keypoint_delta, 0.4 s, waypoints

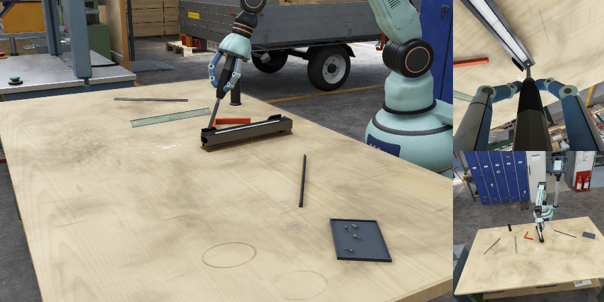R -14 305 1389, -35 92 -20, -47 -36 -81, 24, tips 0 -19 145, 20 9 146, -16 11 145. Base. Camera 489, 0 34 94, 100 1 0

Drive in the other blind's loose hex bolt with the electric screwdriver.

R535488513502498503539518516t500528483i463480471m533482474
